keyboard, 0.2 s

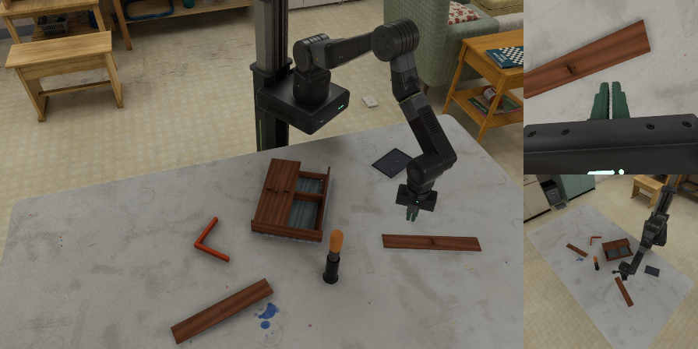R 443 1072 852, 7 100 3, -93 5 37, 4. Base. Camera 1172, -2 71 70, 100 3 0

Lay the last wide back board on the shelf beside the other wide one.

> d38 f13 s14 k1 q8 j1 z28
